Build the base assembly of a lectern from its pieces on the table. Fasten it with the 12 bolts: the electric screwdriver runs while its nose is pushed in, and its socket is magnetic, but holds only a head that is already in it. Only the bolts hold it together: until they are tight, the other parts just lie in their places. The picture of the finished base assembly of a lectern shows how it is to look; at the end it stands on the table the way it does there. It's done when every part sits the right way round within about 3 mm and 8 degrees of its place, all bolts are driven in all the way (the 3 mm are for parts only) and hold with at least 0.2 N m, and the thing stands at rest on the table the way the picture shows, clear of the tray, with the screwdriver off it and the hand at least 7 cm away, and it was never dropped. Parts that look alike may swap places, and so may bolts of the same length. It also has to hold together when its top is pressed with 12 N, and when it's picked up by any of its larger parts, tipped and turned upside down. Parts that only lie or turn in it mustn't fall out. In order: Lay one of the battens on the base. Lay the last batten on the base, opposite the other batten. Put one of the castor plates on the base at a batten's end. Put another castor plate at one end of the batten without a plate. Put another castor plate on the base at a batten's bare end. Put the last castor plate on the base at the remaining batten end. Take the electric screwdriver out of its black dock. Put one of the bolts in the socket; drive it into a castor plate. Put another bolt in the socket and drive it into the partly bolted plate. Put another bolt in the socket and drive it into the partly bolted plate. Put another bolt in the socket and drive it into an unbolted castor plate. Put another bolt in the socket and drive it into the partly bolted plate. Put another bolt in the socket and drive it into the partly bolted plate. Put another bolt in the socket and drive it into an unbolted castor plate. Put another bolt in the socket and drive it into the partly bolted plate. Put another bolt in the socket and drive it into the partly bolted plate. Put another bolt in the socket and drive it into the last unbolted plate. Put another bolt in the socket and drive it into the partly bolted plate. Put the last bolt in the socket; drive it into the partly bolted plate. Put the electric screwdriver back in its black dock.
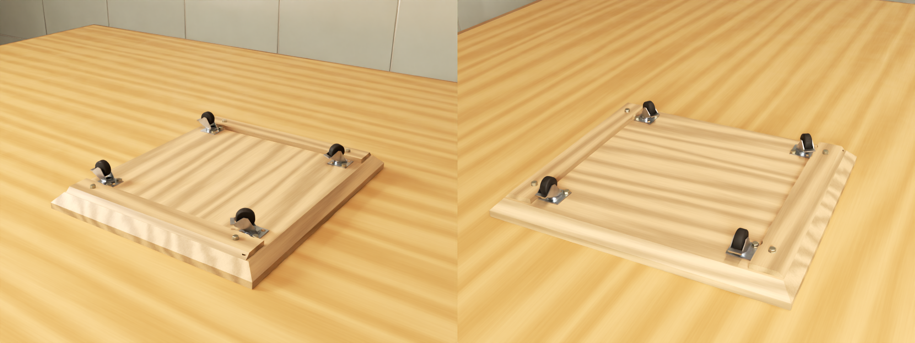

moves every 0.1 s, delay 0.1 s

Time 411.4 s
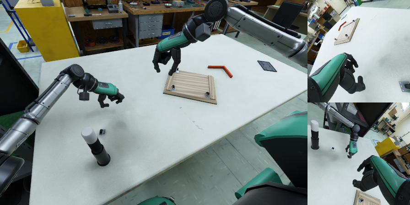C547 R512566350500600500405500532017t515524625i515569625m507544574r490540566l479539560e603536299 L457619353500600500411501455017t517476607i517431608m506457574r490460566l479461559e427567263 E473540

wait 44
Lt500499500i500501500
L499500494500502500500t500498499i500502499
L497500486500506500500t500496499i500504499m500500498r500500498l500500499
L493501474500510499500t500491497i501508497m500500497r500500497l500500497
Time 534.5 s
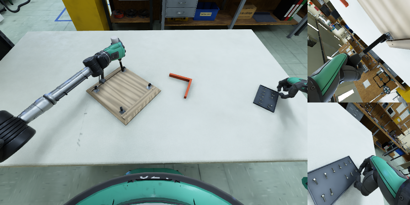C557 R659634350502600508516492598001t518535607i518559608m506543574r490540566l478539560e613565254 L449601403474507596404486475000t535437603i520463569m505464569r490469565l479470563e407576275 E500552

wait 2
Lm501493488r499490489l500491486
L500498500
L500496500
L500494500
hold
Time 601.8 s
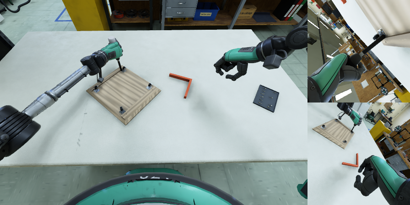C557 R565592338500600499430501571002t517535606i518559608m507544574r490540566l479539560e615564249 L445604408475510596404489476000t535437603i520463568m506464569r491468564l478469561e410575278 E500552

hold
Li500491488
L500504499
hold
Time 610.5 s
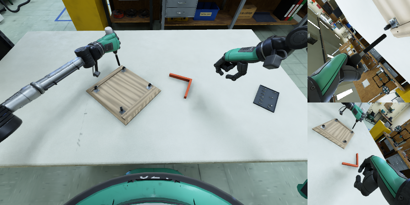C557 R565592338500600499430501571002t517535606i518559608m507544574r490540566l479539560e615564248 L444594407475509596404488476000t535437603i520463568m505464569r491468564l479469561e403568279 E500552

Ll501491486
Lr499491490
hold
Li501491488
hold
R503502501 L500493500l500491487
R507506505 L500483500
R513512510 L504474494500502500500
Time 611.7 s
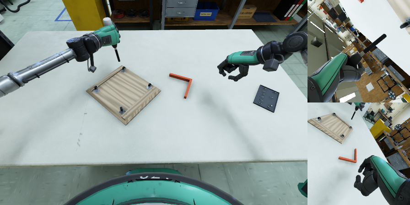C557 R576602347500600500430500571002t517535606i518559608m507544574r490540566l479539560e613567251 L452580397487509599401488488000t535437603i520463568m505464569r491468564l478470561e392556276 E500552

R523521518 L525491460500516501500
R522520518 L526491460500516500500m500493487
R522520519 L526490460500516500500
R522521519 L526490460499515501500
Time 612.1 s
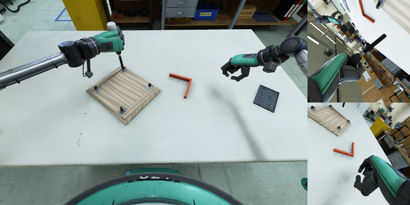C557 R586611355500600500430500571002t517535606i518559608m507544574r490540566l479539560e609570257 L463576380510508599401487511000t535437603i520463568m505464568r491468564l478469561e385551270 E500552

R521521518 L526491460499515501500m500493488r499491491
R521521517 L527491460500516500500
R523520517 L527492459500516501500r498491491
R520518516 L524493463500514501500m500492489
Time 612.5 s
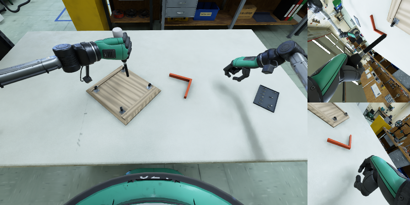C557 R595620363500600500430500571002t517535606i518559608m507544574r490540566l479539560e603570266 L476573363531508595406486532000t535437603i520463568m506465568r491468564l478469561e381545267 E500552

R515514513 L519494471499511500500
R509509508 L513496482499508500500
R504503503 L506497493i501491489m500492490
hold
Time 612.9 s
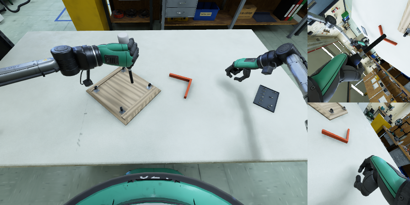C557 R600625366500600500430500571002t517535606i518559608m507544574r490540566l479539560e600569271 L482571354542509590411486543000t535437603i520463568m506465568r491468564l478469561e380543266 E500552

R500499500501500500500 L500499499
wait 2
Lm500492490
hold
B500499500
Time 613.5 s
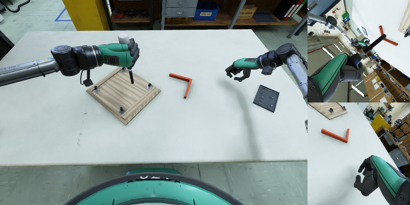C557 R600625367500600501430500571002t517535606i518559608m507544574r490540566l479539560e600569271 L482571354542509590411486543000t535437603i520463568m506464568r491468564l478469561e380543266 E500552

B500493500
B501482501
Lm500492491 B501470501
B501460501
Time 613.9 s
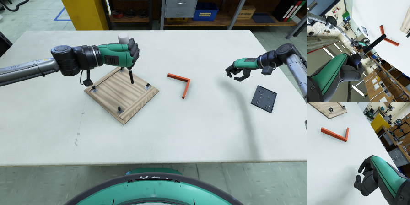C557 R600624367501600501430500571002t517535606i518559608m507544574r490540566l479539560e601569271 L482571354542508590411486543000t535437603i520463568m506464568r491468564l478469561e381543266 E500552

Li501491488 B501453502
B502448502
Ll499491488 B502447502
B501448502
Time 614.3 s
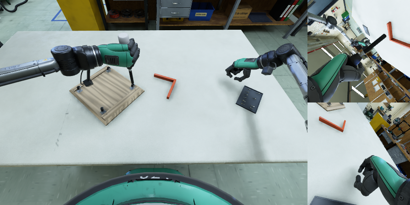C557 R600625367500600501430500571002t517535606i518559608m507544574r490540566l479539560e600569271 L482571354542509590411486543000t535437603i520463568m506464569r491468564l478469561e380543266 E500552

B501452502
Lr499491491 B501459502
R499499499 Lm499493489l500491487 B501469501
B501480501
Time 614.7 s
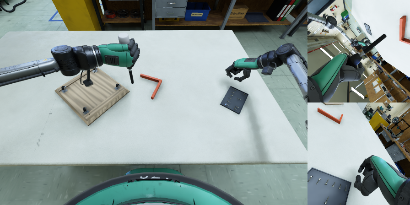C557 R599625367499600501430499571002t517535606i518559608m507544574r490540566l479539560e598569271 L482571354542509590411485543000t535437603i520463568m505464569r491468564l478469562e378543266 E500552

hold
Lm500493489
hold
hold
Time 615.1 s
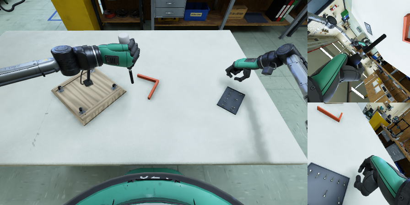C557 R600624366500600501430500571002t517535606i518559608m507544574r490540566l479539560e600569271 L482571354542509590411486543000t535437603i520463568m505464569r491468564l478469562e381543266 E500552

Ll501491487
L502499500
hold
hold
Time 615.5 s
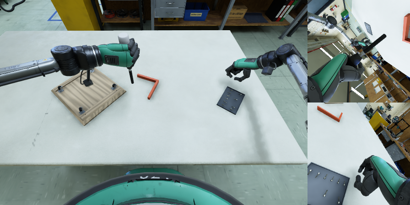C557 R600625366500600501430500571002t517535606i518559608m507544574r490540566l479539560e599569271 L482571354542509590411486543000t535437603i520463568m505464569r491468564l478469562e380543266 E500552

Lr500491490
Lm500493488
hold
hold
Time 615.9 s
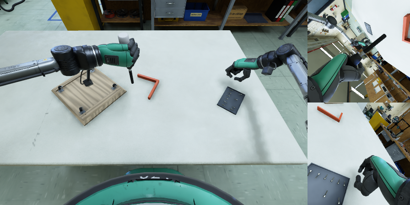C557 R600625366500600501430500571002t517535606i518559608m507544574r490540566l479539560e600569271 L482571354542509590411486543000t535437603i520463568m505464568r491468564l478469562e380543266 E500552

Ll500492487
Lr499491491
hold
Lm500492490
hold
Lr498491491
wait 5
Ll500492486
Lm500492491
Lr499491490
hold
hold
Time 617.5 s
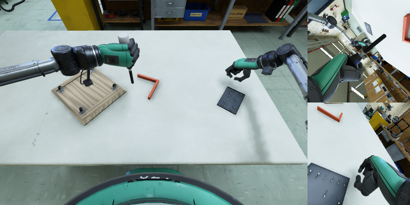C557 R600625366500600501430500571002t517535606i518559608m507544574r490540566l479539560e600569271 L482571354542509590411486543000t535437603i520463568m506464569r491468564l478470561e380543266 E500552

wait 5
Ll501491487
hold
hold
hold
Lm500493489
hold
Lr499490491
Li501492488
hold
hold
hold
hold
R500501499 Lm500492491
R500509497
R500518495 Ll500491487
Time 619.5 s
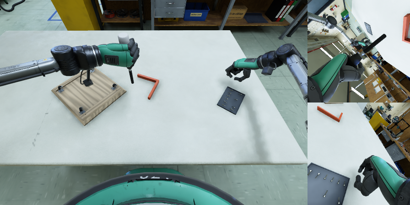C557 R600625366500600501430500571002t517535606i518559608m507544574r490540566l479539560e600569271 L482571354542509590411486543000t535437603i520463568m506464568r491468564l478469561e380543266 E500552

R500515496
hold
R500500500
hold
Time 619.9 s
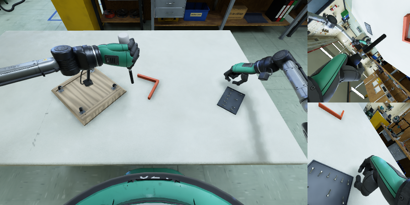C557 R600630365500600501430500571002t517535606i518559608m507544574r490540566l479539560e599571270 L482571354542509590411486543000t535437603i520463568m505464569r491468564l478469561e380543266 E500552

hold
hold
hold
hold
Lm499492491
Lr499491490
hold
hold
hold
hold
Lm500493490
hold
Lm500493489
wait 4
Lm500492490
Lr499491491
hold
hold
Ll499491488
hold
hold
hold
Li500491488
Lm500492491l500492487
hold
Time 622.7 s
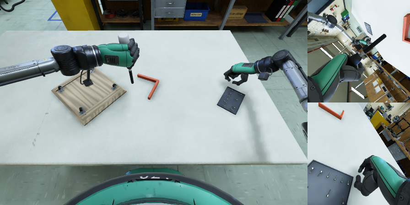C557 R600630365500600501430500571002t517535606i518559608m507544574r490540566l479539560e599571270 L482571354542509590411486543000t535436603i520463568m505464568r491468564l478469562e380543266 E500552

hold
hold
hold
hold
hold
hold
Ll501491487
Li501492487
hold
Ll501492486
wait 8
Li501491488l500491487
hold
R500500498500503500500
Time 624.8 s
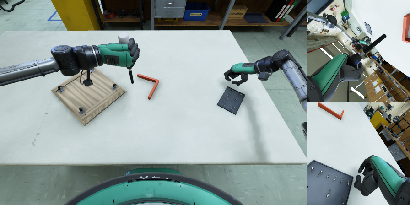C557 R600630365500600501430500571002t517535606i518559608m507544574r490540566l479539560e599571270 L482571354542509590411486543000t535436603i520463568m506464568r491468564l478469561e380543266 E500552

R501500495500508500500
R503501492500514500500
R504501488501519500500
R505501486502523500500 Lr498491490
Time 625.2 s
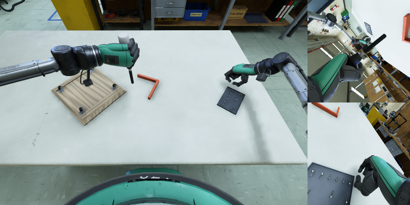C557 R601631363500600500441500581002t517535606i518559608m507544574r490540566l479539560e603573261 L482571354542509590411486543000t535436603i520463568m506464568r491468564l478469561e380543266 E500552

R504501486502524500500
R504502486501524501500
R504502486501524501500
R504502486501524500500 Lm500491491
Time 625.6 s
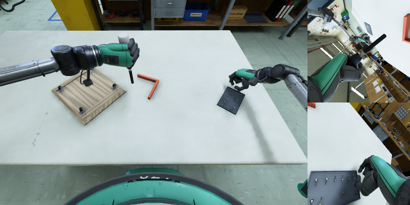C557 R602631357501600503473498596002t517535606i518559608m507544574r490540566l479539560e608575248 L482571354542509590411486543000t535436603i520463568m506464568r490468564l478469561e380543266 E500552

R503502486501524500500
R503501486501525500500 Lr499491491
R503502486501525500500 Lm500492491
R504503486502524500500
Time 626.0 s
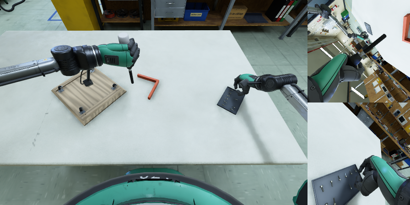C557 R604632351502600504510495599002t517535606i518559608m507544574r490540566l479539560e608577240 L482571354542509590411486543000t535436603i520463568m505464569r491468564l478469561e380543266 E500552

R504503486501524500500
R504502486501525500500
R504502486501525500500 Lm500492490
R503502487501522500500
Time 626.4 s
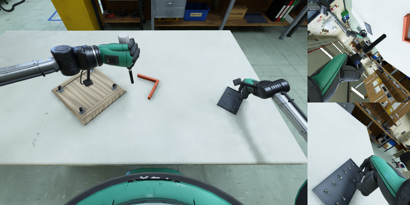C557 R606633345504600506545492589002t517535606i518559608m507544574r490540566l479539560e603584235 L482571354542509590411486543000t535436603i520463568m505464569r491468564l478469561e380543266 E500552

R502502491500517500500 Lr499491491
R501501494500511500500 Lm500493490
Lm500493489
hold
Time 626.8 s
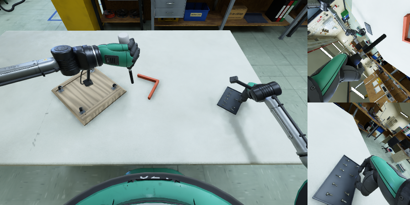C557 R607633342505600507563491577002t517535606i518559608m507544574r490540566l479539560e599587234 L482571354542509590411486543000t535436603i520463568m505464569r491468564l478469561e380543266 E500552

R500501500499500500500
hold
hold
hold
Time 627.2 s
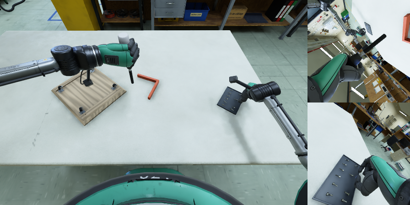C557 R607634342505600506563492577002t517535606i518559608m507544574r490540566l479539560e599587234 L482571354542509590411486543000t535436603i520463568m506464568r491468564l478469561e380543266 E500552

Ll500492487
hold
hold
Lm500492491
Lr500491491
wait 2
R499501500500499500500
R498503502
R496506503500498500500 Lr499491491
R494508504500496500500
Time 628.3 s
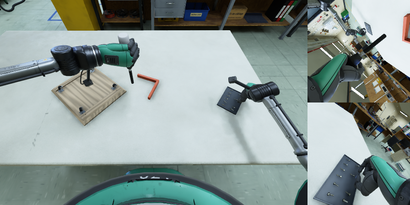C557 R606635342505600506562492578002t517535606i518559608m507544574r490540566l479539560e599587235 L482571354542509590411486543000t535436603i520463568m506464568r491468564l478469561e380543266 E500552

R494509504
R496508503500498500500
R498506501 Lr498491491
R500505500
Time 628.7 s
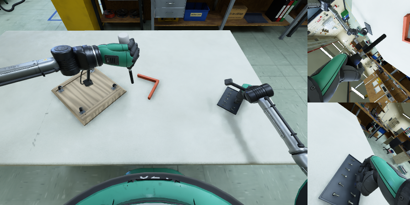C557 R604639344505600506559492581002t517535606i518559608m507544574r490540566l479539560e598588236 L482571354542509590411486543000t535436603i520463568m506464568r491468564l478469561e380543266 E500552

R500503500
hold
Lm499491492l501491487
hold
hold
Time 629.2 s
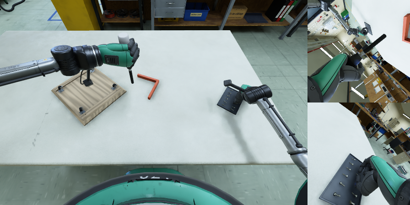C557 R604640344505600506559492581002t517535606i518559608m507544574r490540566l479539560e597588236 L482571354542509590411486543000t535436603i520463568m505464569r491468564l478469561e380543266 E500552

Li501491489
R500500500
R500501500 Lm500493490r499491490
R500502500
R500503500
R500503500
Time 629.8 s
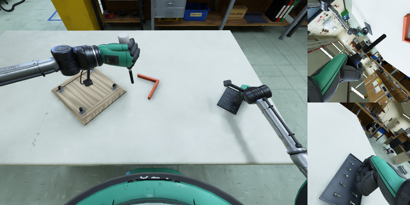C557 R604640344505600506559492581002t517535606i518559608m507544574r490540566l479539560e597589236 L482571354542509590411486543000t535436603i520463568m505464569r491468564l478469561e380543266 E500552

R500503499 Lm500493489
R500503499
Li501491488
R500503500i500499500 Ll500492487
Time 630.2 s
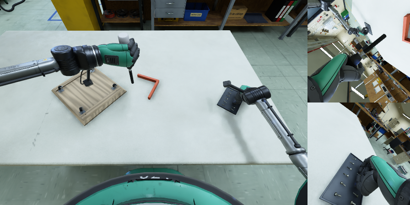C557 R604641344505600506559492580001t517535606i518559608m507544574r490540566l479539560e597589236 L482571354542509590411486543000t535436603i520463568m505464568r491468564l478469561e380543266 E500552

Rt500502500i500497499r500500499l500500499
Rt501505499i501495498m500500497r500500497l500500498
R500503499t501506498i501494497l501500497
Rm500500497r500500497
R500502500t500503499m500500497r500500497l501501497 Lr500491491
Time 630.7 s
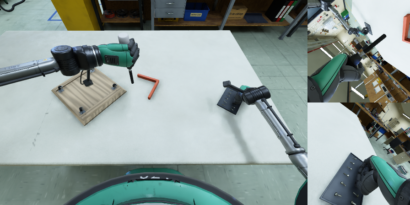C557 R604641344505600506559492580000t518540604i519554606m507544571r490540563l479539557e597589236 L482571354542509590411486543000t535436603i520463568m505464568r491468564l478469561e380543266 E500552

R500502500t500502500m500500497 Lm500492491
Ri500497500m500500497r500500497l500500498
R500503500t500503500m500500497r500501497l500500498
Rm500500497l500500498 Lr499491491
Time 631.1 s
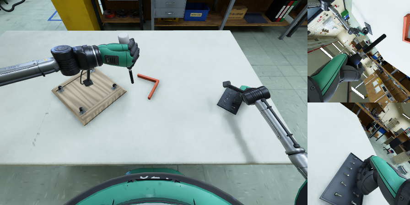C557 R604641344505600506559492580000t518540604i519554606m507544568r490540560l479539554e597589236 L482571354542509590411486543000t535436603i520463568m505464568r491468564l478469561e380543267 E500552

Ri501497499m500500497r500501497l500501498
Rt501504499i501496499m500500497
Rr500501498l500501499
Rm500501498l500501499
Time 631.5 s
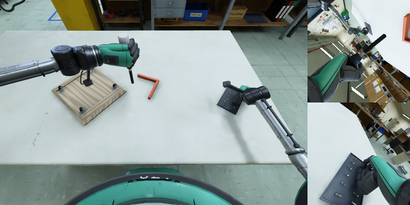C557 R604641344505600507559492580000t518540604i520553606m507544564r490541557l479540552e597589236 L482571354542509590411486543000t535436603i520463568m505464568r491468564l478469561e380543267 E500552

R500503499r500501499
Rr499501499l500501499 Lr498491491
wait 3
Re467522497
hold
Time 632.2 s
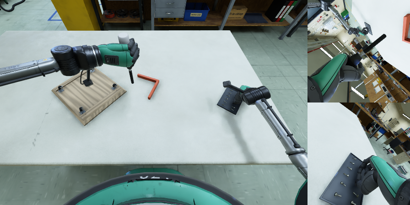C557 R604641344505600506559492581000t518540605i520553607m507545562r489543556l478542551e592592236 L482571354542509590411486543000t535436603i520463568m505464568r491468564l478469561e380543266 E500552

R500501499t500505498i500496498
R500498500 Lr499491490
R500494500500500500500t501505498 Lm500491492
R500491499
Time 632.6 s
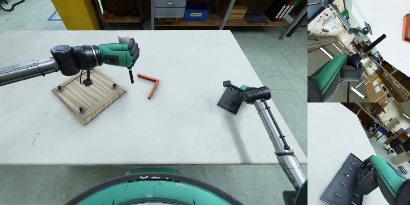C557 R604640344505600506559492581000t518541605i519554607m507545562r489543556l478542551e589594235 L482571354542509590411486543000t535436603i520463568m505464568r491468564l478469561e380543266 E500552

R500493499
Ri501495497
hold
Lm500493490
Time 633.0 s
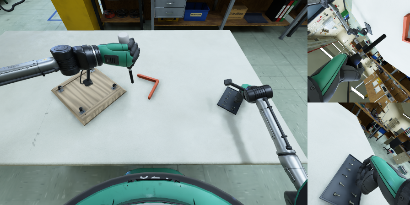C557 R604638344505600506559492581000t518541605i519554607m507545562r489543556l478542551e589594235 L482571354542509590411486543000t535436603i520463568m505463569r491468564l478469561e380543266 E500552

hold
hold
hold
Li501492488
Lm500493490
Ll501491487
Lm500493489
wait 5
Lm500492491
hold
Ll500492487
Lr500490491
hold
hold
Lr499491491
R500499500500498500500
R500499500500494500500
